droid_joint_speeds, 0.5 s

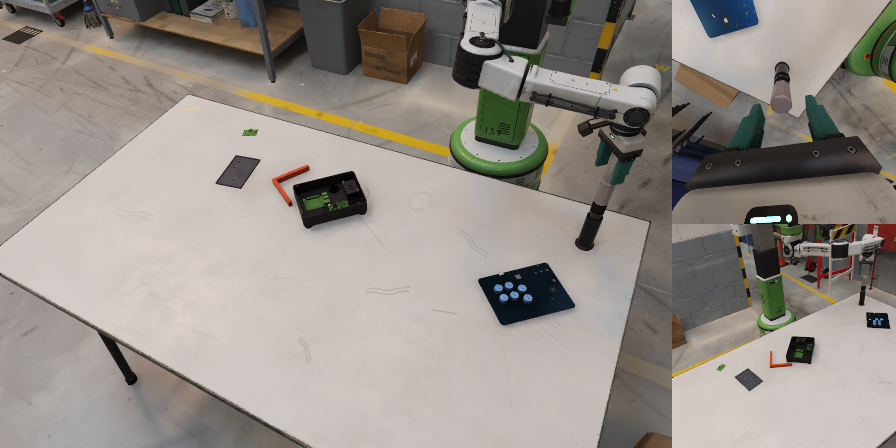R joints -7 95 -96 89 -83 83 146, 625 411 1026, -2 1 -100, -77 -64 1, 58. Torso joints 446. Base. Camera 1725 373 1897, -56 -39 -73, -49 87 -9

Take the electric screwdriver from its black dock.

[-0.06, 0.01, -0.03, -0.03, -0.03, 0.01, 0.05, 0.38, 0.000, 0.000, 0.000, 0.000]
